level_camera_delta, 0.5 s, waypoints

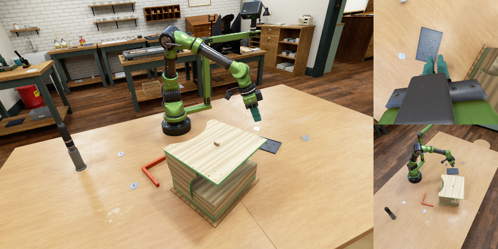R 270 425 748, 35 93 -9, -24 0 -97, 12. Camera 1350, -4 50 86, 100 9 0

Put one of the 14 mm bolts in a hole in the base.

R537542541500516501500
